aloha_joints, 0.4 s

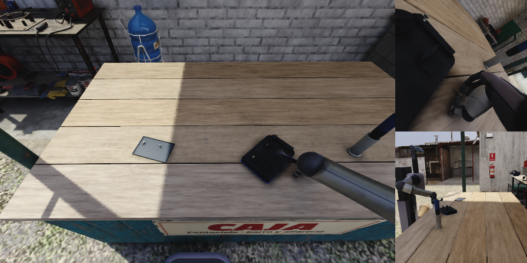R joints 98 86 58 117 -140 -72 103, 424 -387 -3, 0 0 -100, 56 -83 0, 9, tips 15 24 90, 15 54 91, 6 37 62, -8 34 55. Torso joints 681. Base. Head 0 50. Camera 126 -2 590, 64 0 -76, 0 -100 0
[1.708, 1.494, 1.018, 2.037, -2.439, -1.259, 1.790, 0.11, 0.015, 0.024, 0.090, 0.015, 0.054, 0.091, 0.006, 0.037, 0.062, -0.008, 0.034, 0.055, 0.681, 0.000, 0.000, 0.000, -0.001, 0.871]

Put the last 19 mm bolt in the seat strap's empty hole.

[1.706, 1.492, 1.016, 2.035, -2.439, -1.256, 1.792, 0.00, 0.016, 0.030, 0.088, 0.016, 0.049, 0.089, 0.006, 0.037, 0.059, -0.008, 0.034, 0.052, 0.681, 0.000, 0.000, 0.000, 0.000, 0.871]
